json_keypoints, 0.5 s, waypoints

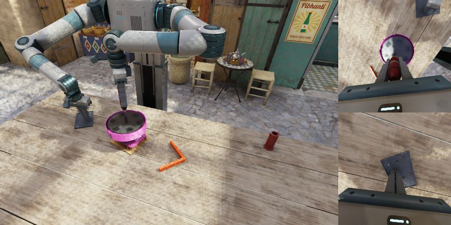R 469 -147 18, -21 -3 -98, 13 -99 0, 3. L 534 166 247, -1 -1 -100, -82 -57 1, 30. Base. Camera 1125 577 698, -76 -26 -59, -33 94 2
{"right": {"points": [493.3, -143.5, 135.1, 467.2, -135.6, 17.7, 470.2, -158.0, 17.7]}, "left": {"points": [535.3, 167.1, 367.0, 513.9, 151.8, 247.2, 554.9, 180.6, 246.7]}, "base": [0.0, 0.0, 0.000]}

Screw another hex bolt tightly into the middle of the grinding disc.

{"right": {"points": [493.4, -144.4, 145.7, 467.4, -132.5, 28.4, 471.1, -157.7, 27.8]}, "left": {"points": [535.8, 166.1, 365.0, 518.1, 154.8, 245.2, 550.9, 177.1, 244.8]}, "base": [-0.1, -0.3, 0.000]}
